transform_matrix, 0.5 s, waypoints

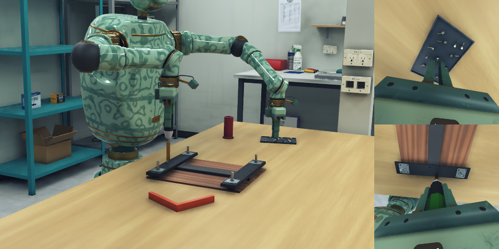R 356 -270 162, 0 0 -100, 34 -94 0, 30. L 542 330 27, 1 0 -100, 55 -83 0, 12. Base. Camera 1163 -1779 502, -43 88 -20, 90 44 2
right matrix: 0.940 0.341 -0.005 0.356 0.341 -0.940 -0.001 -0.270 -0.005 0.000 -1.000 0.162; gripper: 0.030
left matrix: 0.832 0.554 0.006 0.542 0.554 -0.832 0.002 0.330 0.006 0.002 -1.000 0.027; gripper: 0.012
base: 0.000 0.000 0.000

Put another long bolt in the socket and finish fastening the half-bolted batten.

right matrix: 0.940 0.341 -0.005 0.356 0.341 -0.940 -0.002 -0.270 -0.005 0.000 -1.000 0.163; gripper: 0.000
left matrix: 0.832 0.555 0.007 0.542 0.555 -0.832 0.002 0.330 0.007 0.002 -1.000 0.016
